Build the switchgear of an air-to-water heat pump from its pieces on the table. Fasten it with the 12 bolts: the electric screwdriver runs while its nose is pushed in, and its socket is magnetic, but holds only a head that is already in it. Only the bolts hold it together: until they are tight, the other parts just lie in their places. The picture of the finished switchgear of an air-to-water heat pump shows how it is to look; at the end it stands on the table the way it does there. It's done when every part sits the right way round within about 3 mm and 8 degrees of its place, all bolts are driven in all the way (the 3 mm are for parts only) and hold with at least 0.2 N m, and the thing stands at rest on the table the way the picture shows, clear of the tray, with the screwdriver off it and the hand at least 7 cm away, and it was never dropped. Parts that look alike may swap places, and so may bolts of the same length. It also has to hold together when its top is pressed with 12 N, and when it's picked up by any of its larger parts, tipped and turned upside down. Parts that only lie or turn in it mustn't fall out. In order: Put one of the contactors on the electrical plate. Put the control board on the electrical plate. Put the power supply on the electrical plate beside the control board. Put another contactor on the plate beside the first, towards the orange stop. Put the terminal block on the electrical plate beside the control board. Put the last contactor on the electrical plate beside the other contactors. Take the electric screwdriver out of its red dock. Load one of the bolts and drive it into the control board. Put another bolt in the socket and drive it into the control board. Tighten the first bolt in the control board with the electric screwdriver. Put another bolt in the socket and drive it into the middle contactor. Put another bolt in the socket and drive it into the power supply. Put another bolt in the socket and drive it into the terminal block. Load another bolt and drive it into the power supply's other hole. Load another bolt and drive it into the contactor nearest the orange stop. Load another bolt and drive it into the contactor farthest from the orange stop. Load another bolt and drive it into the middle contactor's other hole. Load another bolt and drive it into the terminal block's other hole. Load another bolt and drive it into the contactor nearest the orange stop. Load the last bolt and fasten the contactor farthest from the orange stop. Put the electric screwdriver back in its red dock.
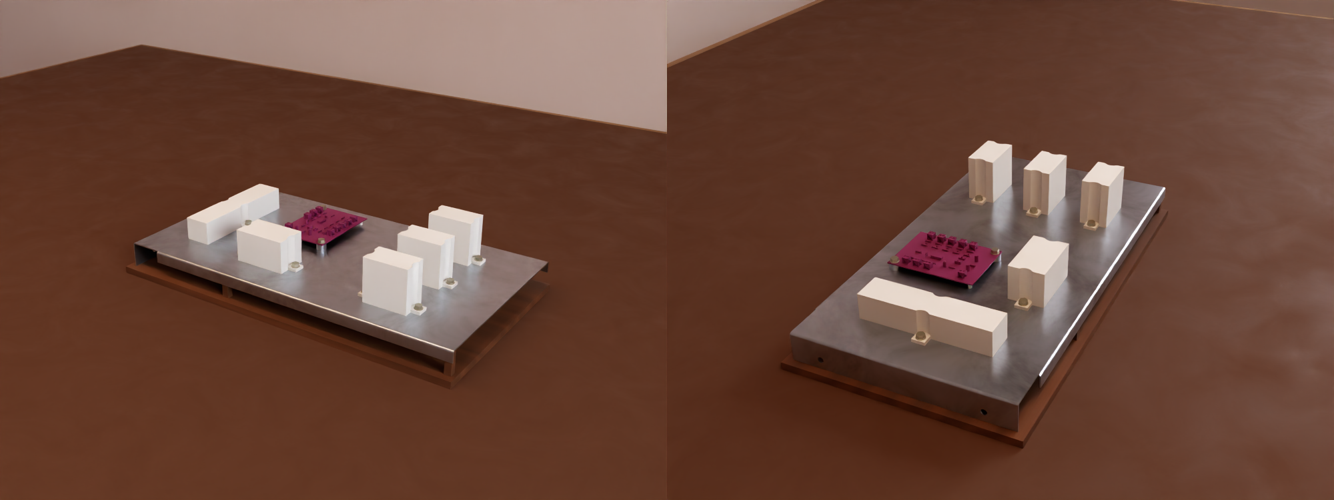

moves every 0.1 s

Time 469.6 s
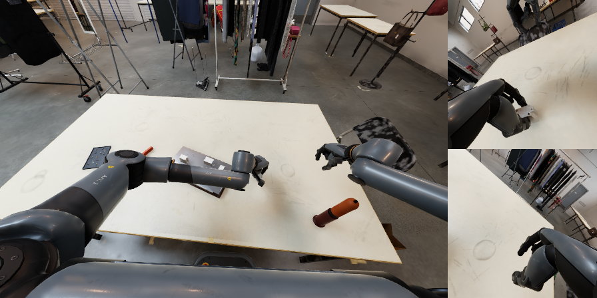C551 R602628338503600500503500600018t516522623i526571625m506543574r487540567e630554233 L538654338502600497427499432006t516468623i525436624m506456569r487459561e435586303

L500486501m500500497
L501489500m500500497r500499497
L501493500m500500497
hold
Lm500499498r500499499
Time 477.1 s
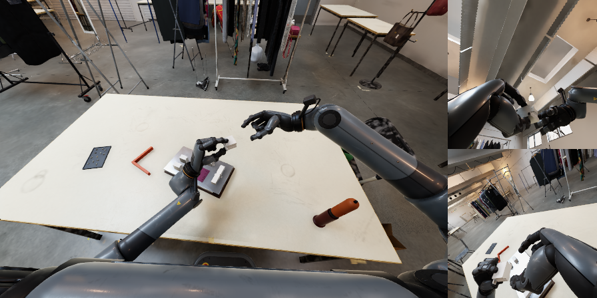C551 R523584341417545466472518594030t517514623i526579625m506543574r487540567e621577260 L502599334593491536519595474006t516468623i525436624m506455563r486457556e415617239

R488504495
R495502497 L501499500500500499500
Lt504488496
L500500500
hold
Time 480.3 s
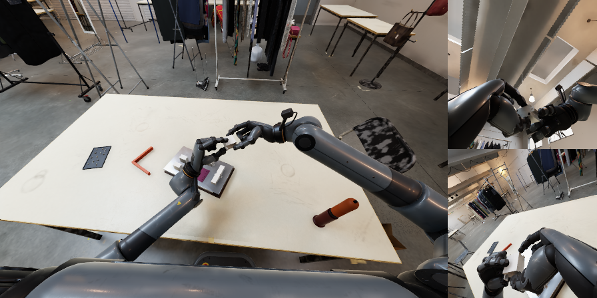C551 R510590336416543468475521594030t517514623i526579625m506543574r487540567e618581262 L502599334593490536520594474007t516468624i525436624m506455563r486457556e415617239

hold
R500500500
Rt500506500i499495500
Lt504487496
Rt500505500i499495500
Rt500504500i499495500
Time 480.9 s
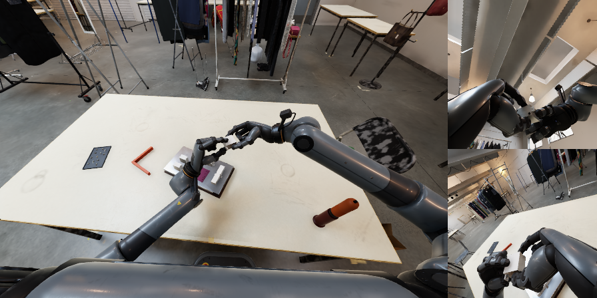C551 R510590336416543468475521594023t517519623i526574625m506543574r487540567e618581262 L502599334593490536520594474007t517468623i525436624m506455563r486457556e415617239

Rt500498500i499495500
Rt500498500i499495500
Ri499495500
Ri499495500
Rt500504500i500497499 Lt502487496
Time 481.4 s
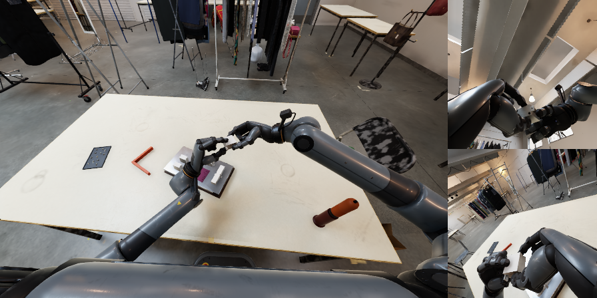C551 R510590336416543468475521594021t517518623i525567625m506543574r487540567e618581262 L502599334593490536520594474007t517468624i525436624m506455563r486457556e415617239

Rt501509499i500493498m500500498r500500498
Rt501514498i499489496m500500497r500500497
Ri499488497m500500497r500500497
Rt501513497i499487496m500500497r500500497
Rm500500497r500500497
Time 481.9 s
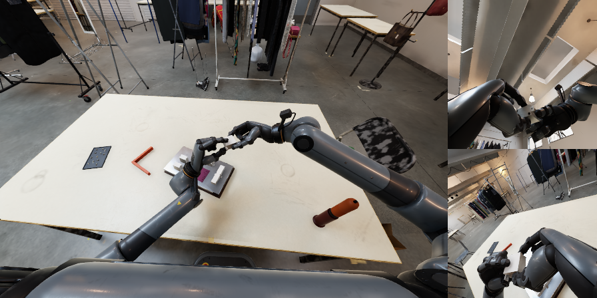C551 R510590336416543468475521594017t516521623i525566625m506544571r487541563e618581262 L502599334593490536520594474007t517468623i525436624m506455563r486457556e415617239

Rt502513498m500500497r500500497 Lt502491498i499509498
Rm500500497r500500497 Lt501497499i500502499
Rm500500497 Lt500501500i500499500
Rm500500497r500501497 Lt500501500i500499500
Rm500500497 Lt500501500i500498500
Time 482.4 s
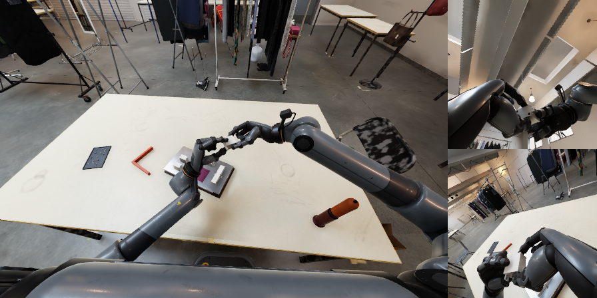C551 R510590336416543468475521594017t516521623i525566625m506544566r487541559e618581262 L502599334593490536520594474009t516471624i525435625m506455563r486457556e415617239

Rm500501498 Lt500502500i500498500
Rr500501499 Lt501508500i501494500m500501502r500501502
Rm500501499 Lt501509499m500500506r500501505
Rr500501499 Lt500506500i500497500m500500506r500501505
Lt500502500m500500506r500501505
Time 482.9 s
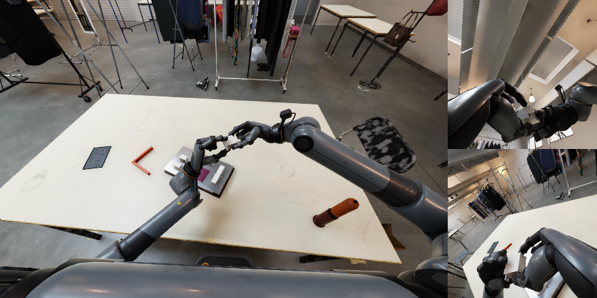C551 R510590336416543468475521594018t516521623i525566625m506545563r486542557e618581262 L502598334593490536520594474021t517479623i526429625m506456568r487458560e415617239

L499500499m500500505r500501505
L494501498t500499500m500500504r500501505
L487502496m500500503
L478503493
L473504491
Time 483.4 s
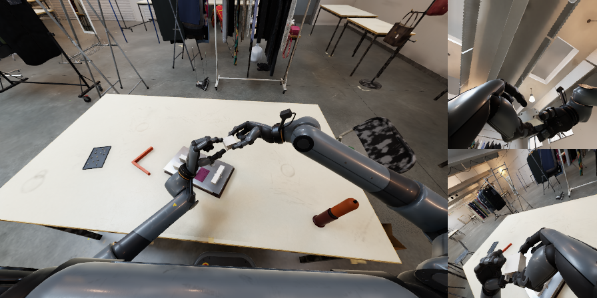C551 R510590336416543468475521594018t516521623i525566625m506545563r486543556e618581262 L497599332593490536520594474020t517479624i526429625m506456575r487460567e411616237

L477504492
L485502493
L493501497
hold
Rt503513498
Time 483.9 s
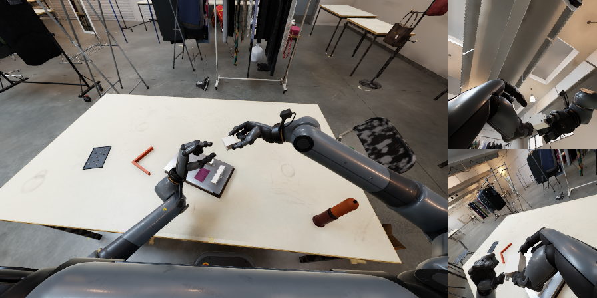C551 R510590336416543468475521594018t516521623i525566625m506545563r486543556e618581262 L490601329593490536520594474020t517479624i526429625m506456575r487460567e407613233

L500500500
hold
hold
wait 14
Rt503513497
hold
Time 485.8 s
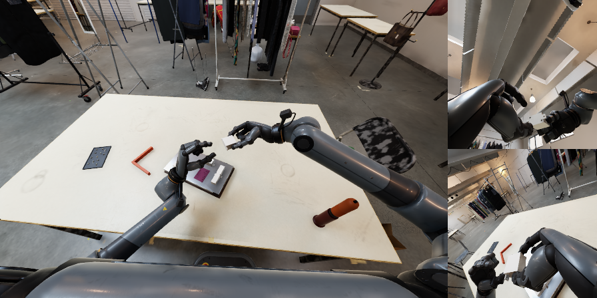C551 R510590336416543468475521594018t517521623i525566625m506545563r486543556e618581262 L490601329593490536520594474020t517479624i526429625m506456575r487460567e407613233

Ri499488497
hold
hold
Rt502512498i499487496
hold
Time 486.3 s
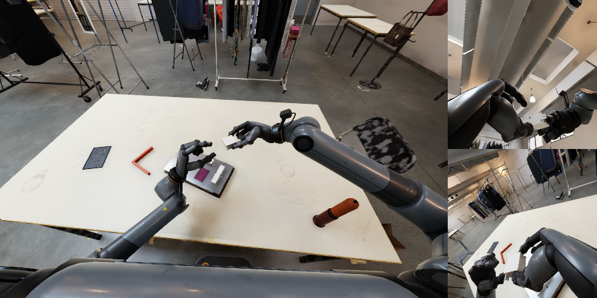C551 R510590336416543468475521594018t517522623i525566625m506545563r486543556e618581262 L490601329593490536520594474020t517479624i526429625m506456575r487460567e407613233

hold
hold
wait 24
R498502501501499499500 L497501500499500501500
R494505503503498497500 L493502500497499503500
R487508508507496493500 L486504502494497506500
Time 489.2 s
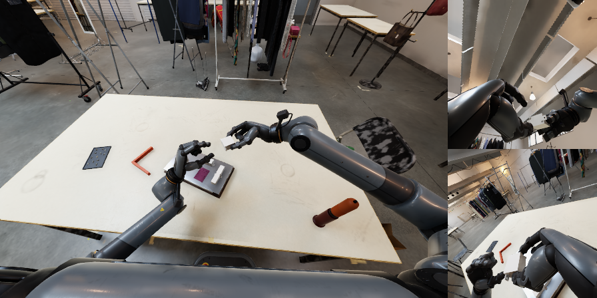C551 R508592337418547467473519594018t517521623i525566625m506545563r486543556e617582263 L487601330593494537517594471020t517479624i526429625m506456575r487460567e406612232

R478512513511494488500 L477506504491495509500
R471516517515491484500 L468510506487493512500
R465518520517490481500 L461512507484492515500
R463520522519489480500 L458513509482491517500
R464522523520489480500i499488497 L458513510481491518500
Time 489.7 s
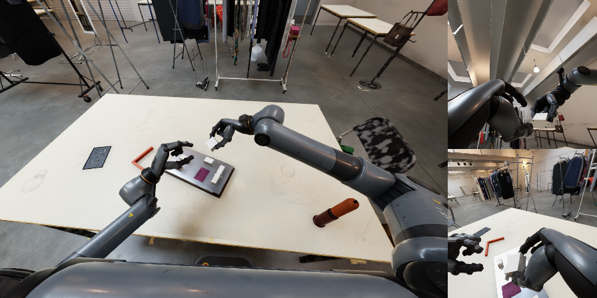C551 R491603346444578473459501591018t517521623i525566625m506545563r486543556e604583282 L467609333584530546499585447020t517479624i526429625m506456575r487460567e395601221

R464523523520489480500 L460514509481491518500
R463523522520489479500 L461515507481490518500
R463524522520490479500 L460515507481490518500
R463526521519490480500e455492526 L458515507481491519500
R463526520519489480500 L458516508481491519500
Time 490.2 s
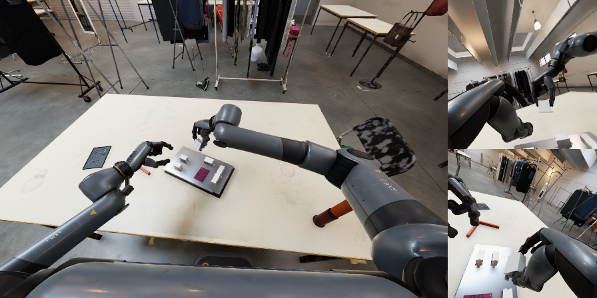C551 R472618358482598497439491578017t517521623i525566625m506545563r486543556e580580299 L443618336558571540486557419020t517479624i526429625m506456575r487460567e384583216

R464524520520489480500 L458516509482490518500
R465525519520489480500 L459515510482490518500
R465527518519489481500 L460515511481491519500
R470530515516491484500 L461515513481491519500
R480534511511494490500 L462516514481491518500
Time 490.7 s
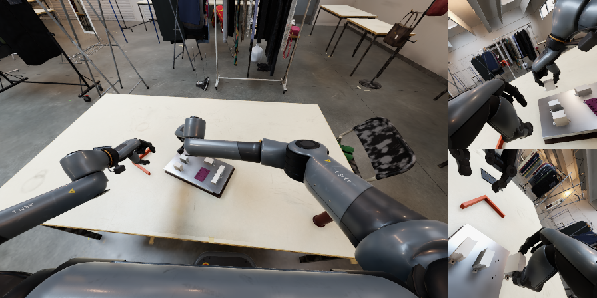C551 R455635367513595529422492562017t517521623i525566625m506545563r486543556e553578305 L420626340525595517489520403020t517479624i526429625m506456575r487460567e375560228

R490533506507497495500 L464515512483491517500
R497527502 L468511510486493515500
R501521500 L475508507489495512500
R502516499 L482505505493496508500
R501510499 L491503503496498504500
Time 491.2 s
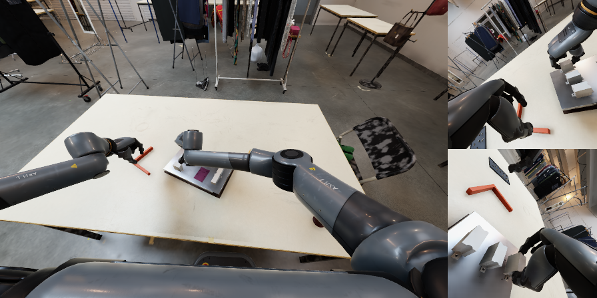C551 R454647368515593533421491560017t517521623i525566625m506545563r486543556e545583301 L405631343503600497497497400020t517479624i526429625m506456575r487460567e374548243

L497501501498499502500
L500499500
hold
Rt502513497
hold
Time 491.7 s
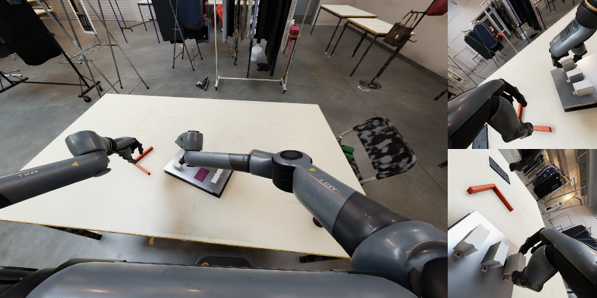C551 R454647368515593533421491560017t517522623i525566625m506545563r486543556e545584301 L404631343502600496498496400020t517479624i526429625m506456575r487460567e374549244

hold
L500500500
Rt502512498
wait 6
R500500500
hold
hold
hold
hold
hold
Ri499488496
hold
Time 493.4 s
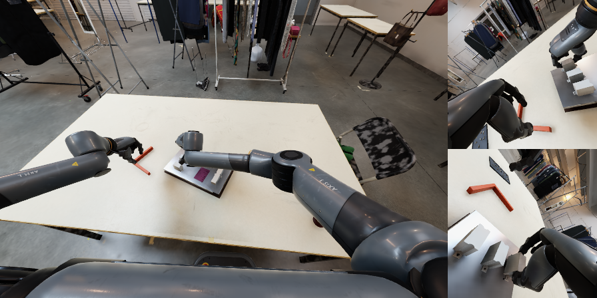C551 R454648368515593533421491560017t516522623i525566625m506545563r486543556e545584301 L404631343502600496498496400020t517479624i526429625m506456575r487460567e374549244

hold
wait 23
Rt503513498
hold
hold
hold
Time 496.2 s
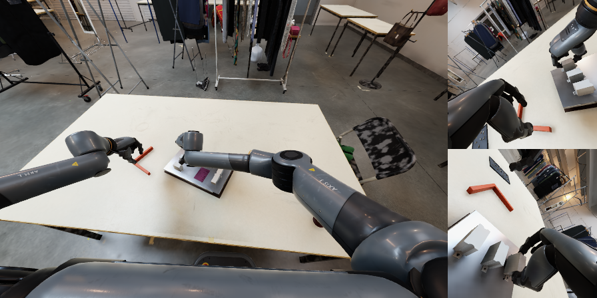C551 R454648368515593533421491560017t517521624i525566625m506545563r486543556e545584301 L404631343502600496498496400020t517479624i526429625m506456575r487460567e374549244

hold
Rt502513497
hold
hold
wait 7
R500502500500499501500
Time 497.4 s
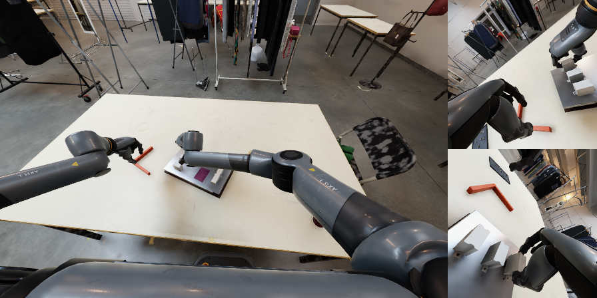C551 R454648368514593533421491560017t516522623i525566625m506545563r486543556e545584301 L404631343502600496498496400020t517479624i526429625m506456575r487460567e374549244

R501504500
R502505500500499501500
R501505500501499501500
R501504500
R501503500
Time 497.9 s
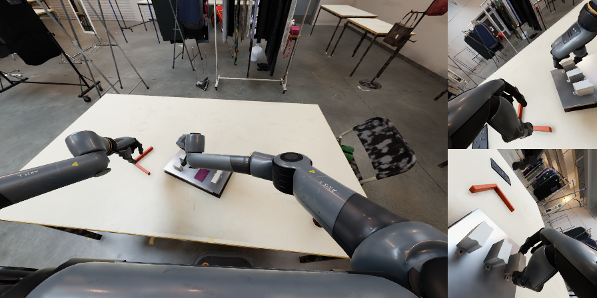C551 R454650368512593534420489559017t516522623i525566625m506545563r486543556e545585300 L404631343502600496498496400020t517479624i526429625m506456575r487460567e374549244

Re501498502
Ri499489497
R500501501
Rt503513498
R501500500
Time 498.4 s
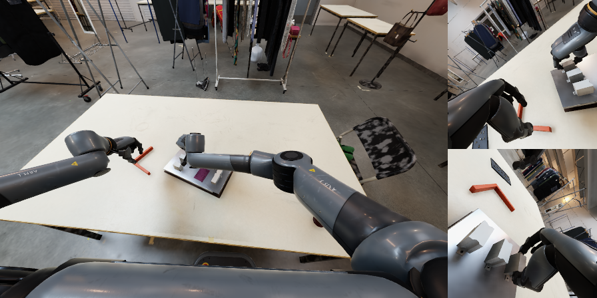C551 R454650368512593534420489559017t516522623i525566625m506545563r486543556e545584301 L404630343502600496498496400020t517479624i526429625m506456575r487460567e374549244

R502500500
R502500501
R501500501
hold
hold
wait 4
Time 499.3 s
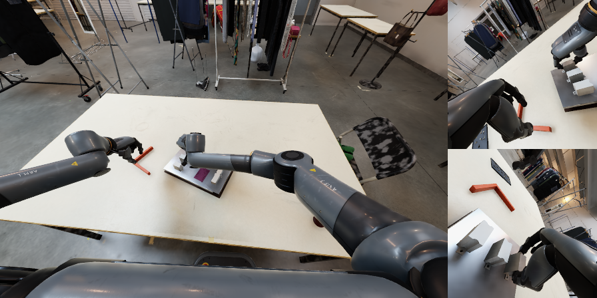C551 R455649369512593534420489559017t517522623i525566625m506545563r486543556e546584301 L404630343502600496498496400020t517479624i526429625m506456575r487460567e374549244

hold
hold
hold
hold
hold
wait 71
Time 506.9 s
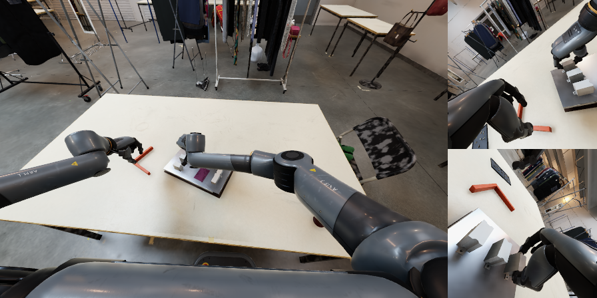C551 R455649369512593534420489559017t517522623i525566625m506545563r486543556e546584301 L404630343502600496498496400020t517479624i526429625m506456575r487460567e374549244

R500499500501500499500
R499498500503499497500
R499500499504499498500
R500502499502500499500
R501503500
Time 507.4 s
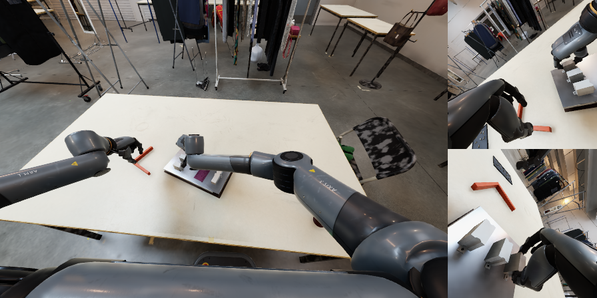C551 R454650368515592537419489558017t517522623i525566625m506545563r486543556e545584300 L404630343502600496498496400020t517479624i526429625m506456575r487460567e374549244

Rt502512497
R500502501
R498502501
R498502500
R499502499
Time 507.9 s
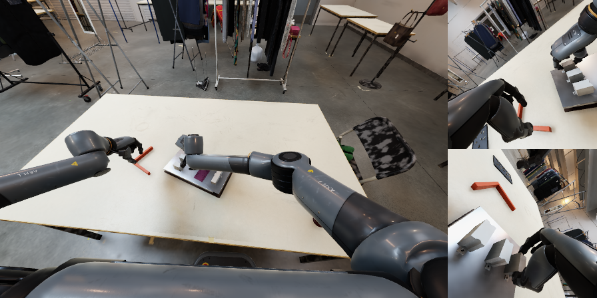C551 R454650369515592537419490558017t516521623i525565625m506545563r486543556e544585300 L404630343502600496498496400020t517479624i526429625m506456575r487460567e374549244

R500501499
R501501499
hold
R501501500
hold
hold
R500501500
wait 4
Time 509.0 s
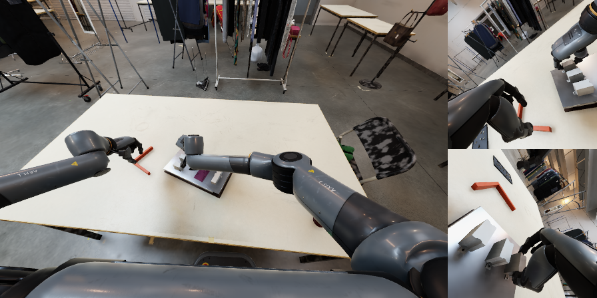C551 R454650368515592537419489558017t516522623i525566625m506545563r486543556e545585300 L404630343502600496498496400020t517479624i526429625m506456575r487460567e374549244

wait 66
Rt503513498
hold
hold
hold
hold
hold
hold
Rt502511498i499490498
Rt501504499i500496499
Rt500499500i500500499
Rt500499500i500501500
Rt500498500i500502500
R500500500t500498500i500502500
Rt500496500i500504500
Rt500498500i500505500m500499503r500499503
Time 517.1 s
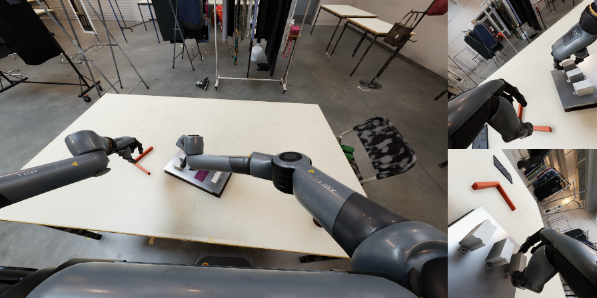C551 R454650368515592537419490558022t516518623i526570625m506545563r486543556e545585300 L404630343502600496498496400020t517479624i526429625m506456575r487460567e374549244

Rt501500500m500500506r500499505
Rm500501507r500499505
Ri500501500m500500506r500499506
R500495499m500499505r500499505
R499490498
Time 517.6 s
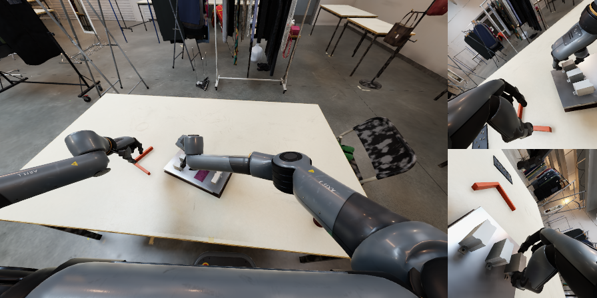C551 R454649368515592537419490558024t517518623i526574625m506544572r487541565e545584300 L404630343502600496498496400020t517479624i526429625m506456575r487460567e374549244

R498483497m500500502
R498477497m500500501
R499478496
R500484497r500500501
R500491499
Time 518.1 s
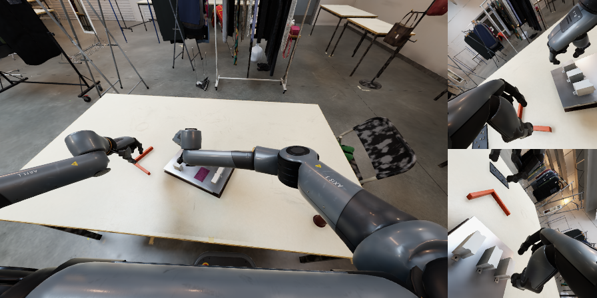C551 R453640366515592537419489558024t517518623i526574625m506544574r487541566e548581303 L404630343502600496498496400020t517479624i526429625m506456575r487460567e374549244

hold
Rm500500501
hold
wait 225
R503499499500501500500 L498499499500499500500
R507497499500502501500 L494499496500496500500
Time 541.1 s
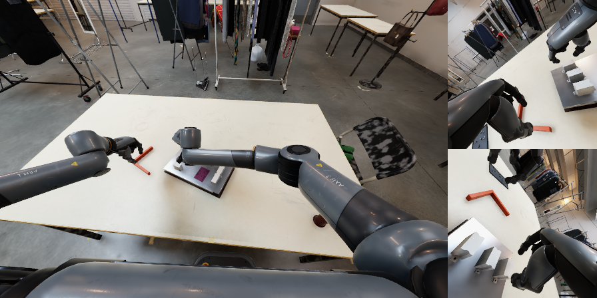C551 R454639366515592537419490558024t517518623i526574625m506544575r487541567e549581303 L404630343502600496499496400020t517479624i526429625m506456575r487460567e374548243

R515495497500505502500e515499501 L487497492500492500500
R525493495499509502500 L480496487500488500500e503470495
R529492494499510502500 L478495485500486500500e505467496
R525493495499509502500 L483497487500487500500e503484492
R521494497499508502500 L484497489500489500500
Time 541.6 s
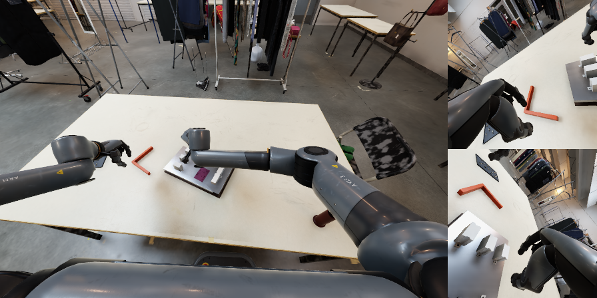C551 R465635364516593534429487569024t517518623i526574625m506544575r487541567e560582303 L395628337503600497519496402020t517479624i526429625m506456575r487460567e375537240

R520496497499508502500 L481497489500489500500
R523494496499509502500 L478495488500487500500
R534491493499513502500 L473492483500482500500
R544489491498516503500e533501491 L469489480499479501500e500515473
R549488491498517504500 L470490480499480501500
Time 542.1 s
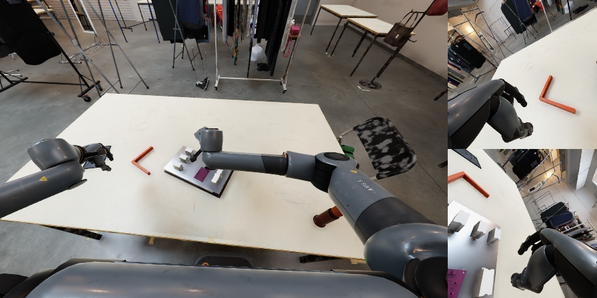C551 R481631361518594528446486583024t517518623i526574625m506544575r487541567e574584299 L383625329504600498547496412020t517479624i526429625m506456575r487460567e374547226

R549488492498517504500 L476493484500484501500e502515481
R549487493498517504500 L483497489500489501500e502517486
R549486493498517503500 L490499494500493500500
R548487491498517503500e530497485 L495500497
R548488491498518503500
